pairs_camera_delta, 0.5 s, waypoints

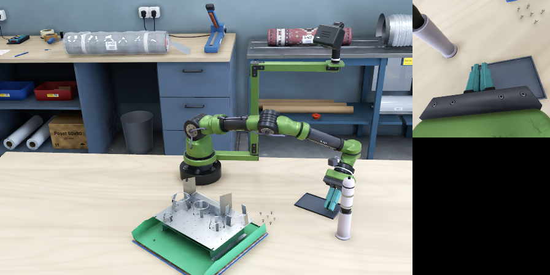R 424 236 1517, -42 89 -19, -77 -24 59, 6. Camera 907, -4 -90 -42

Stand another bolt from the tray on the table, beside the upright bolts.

position x=-5 y=+6 z=+7 rotation rx=-0.6 ry=-11.2 rz=-5.2 grip=-6
